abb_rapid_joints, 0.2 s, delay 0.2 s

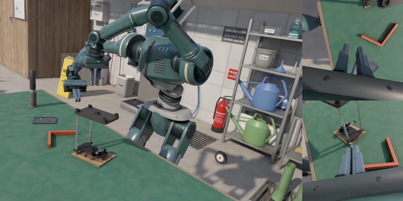R joints 32 84 -59 119 -35 28 -86, 387 -211 935, 34 83 -44, 93 -38 0, 2. L joints 136 -17 -124 86 -32 60 146, 358 -124 1037, 0 1 -100, 97 -26 0, 16. Torso joints 404. Base. Camera 1056 824 1348, -73 -62 -30, -67 73 13
T_ROB_R: MoveAbsJ [31.5,84.2,-59.4,119.2,-35.3,28.3,-86.3], vmax, fine, tool0;
T_ROB_R: g_MoveTo 2.4;
T_ROB_L: MoveAbsJ [136.1,-16.7,-123.7,85.5,-32.3,60.1,146.2], vmax, fine, tool0;
T_ROB_L: g_MoveTo 15.8;
Set_torso [403.5];
Set_base [0.0,0.0,0.0];

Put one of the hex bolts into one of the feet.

T_ROB_R: MoveAbsJ [20.5,77.9,-53.2,121.2,-3.7,33.0,-120.9], vmax, fine, tool0;
T_ROB_R: g_MoveTo 5.4;
Set_base [-0.1,0.2,0.0];
